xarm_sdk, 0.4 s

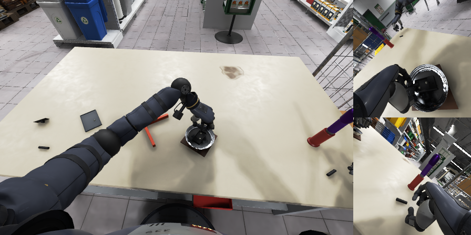R 315 -612 802, 36 10 -93, 90 22 38, 9, tips 18 30 107, 18 65 107, 6 43 74, -10 40 66, -22 39 60. L 489 -83 806, 0 0 -100, 23 97 0, 0, tips 17 -37 106, 19 -56 107, 7 -45 64, -10 -42 58, -22 -41 52. Base. Camera 124 5 1358, 60 4 -80, 7 -100 0
right.set_servo_cartesian([315.3, -612.2, 801.7, 158.0, -0.4, 104.0])
right.set_gripper_position(81)
right.move_thumb(17.5, 29.7, 106.5)
right.move_index(17.6, 64.6, 107.3)
right.move_middle(6.4, 43.0, 74.0)
right.move_ring(-9.7, 39.9, 65.6)
right.move_little(-21.5, 39.3, 59.5)
left.set_servo_cartesian([488.9, -82.8, 805.9, -179.9, -0.1, 166.9])
left.set_gripper_position(0)
left.move_thumb(17.2, -36.5, 106.0)
left.move_index(18.6, -56.4, 107.5)
left.move_middle(6.7, -44.5, 64.2)
left.move_ring(-9.7, -41.9, 57.6)
left.move_little(-21.6, -41.4, 52.3)
base.move(0.0, 0.0, 0.0)

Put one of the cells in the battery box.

right.set_servo_cartesian([315.3, -612.0, 801.9, 158.0, -0.4, 104.0])
right.set_gripper_position(83)
right.move_thumb(17.5, 29.5, 106.6)
right.move_index(17.5, 64.5, 107.3)
right.move_middle(6.3, 43.1, 73.8)
right.move_ring(-9.8, 39.9, 65.3)
right.move_little(-21.2, 39.4, 59.0)
left.set_servo_cartesian([478.7, -85.6, 799.9, -181.6, -3.8, 159.8])
left.move_thumb(17.6, -40.4, 103.9)
left.move_index(19.1, -53.0, 105.7)
left.move_middle(6.7, -44.3, 64.9)
left.move_ring(-9.7, -42.1, 57.5)
left.move_little(-21.3, -41.4, 52.2)
